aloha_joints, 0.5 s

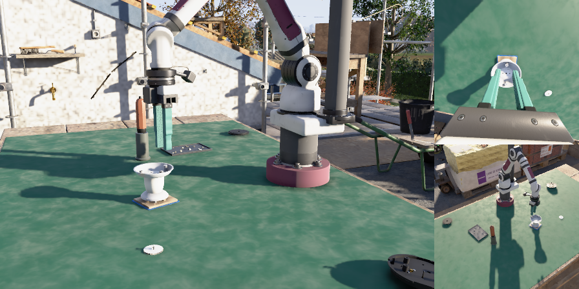R joints -3 24 110 -12 53 -29, 376 23 136, 1 2 -100, -28 96 2, 26. Camera 615 1044 391, -33 -91 -24, -94 34 -1
[-0.048, 0.425, 1.912, -0.215, 0.924, -0.508, 0.33]

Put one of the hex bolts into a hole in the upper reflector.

[0.280, 0.344, 2.016, -0.204, 0.896, -0.739, 0.14]
